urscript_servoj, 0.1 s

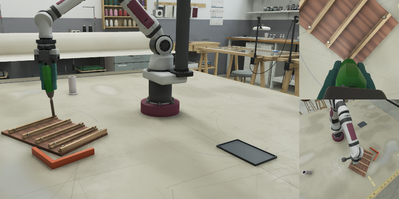R joints 7 35 88 -13 65 -92, 450 -37 147, 3 6 -100, 91 -42 0, 29. Camera 574 1058 379, -43 -87 -26, -90 44 0
servoj([0.1188, 0.6111, 1.5431, -0.2284, 1.1406, -1.6094])
rq_move(162)

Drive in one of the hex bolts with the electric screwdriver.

servoj([0.1932, 0.5839, 1.5940, -0.1077, 1.0984, -1.7351])
rq_move(255)
